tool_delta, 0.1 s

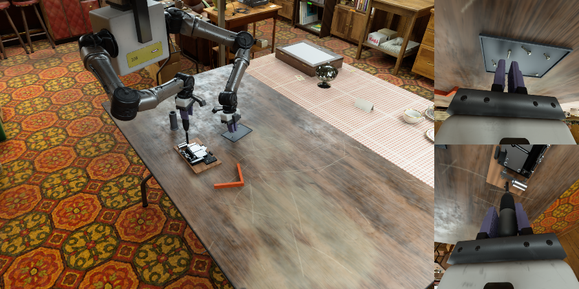R -164 887 1371, 0 100 0, -41 0 -91, 32. L 58 1046 1467, 14 98 -15, 73 0 68, 10. Base. Camera 1083, -1 62 79, 100 2 0

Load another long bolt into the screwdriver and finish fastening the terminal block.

R500499500500500500468 L500500500500500500501 B500500500
